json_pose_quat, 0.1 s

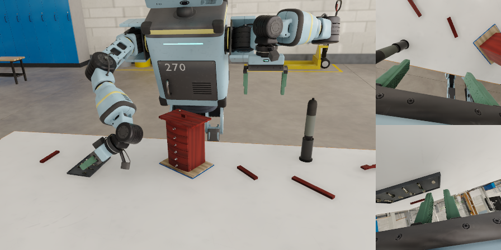R 597 -273 42, 11 -81 -57, 99 4 13, 22. L 419 332 273, 0 0 -100, 1 -100 0, 110. Base. Camera 1452 287 575, -90 -20 -38, -20 98 -4
{"right": {"position": [0.597, -0.273, 0.042], "rotation": [0.369, 0.635, 0.620, -0.277], "gripper": 0.022}, "left": {"position": [0.419, 0.332, 0.273], "rotation": [0.001, -1.000, -0.005, 0.000], "gripper": 0.110}, "base": [0.000, 0.000, 0.000]}

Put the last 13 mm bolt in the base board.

{"right": {"position": [0.597, -0.275, 0.037], "rotation": [0.367, 0.640, 0.614, -0.280], "gripper": 0.015}}
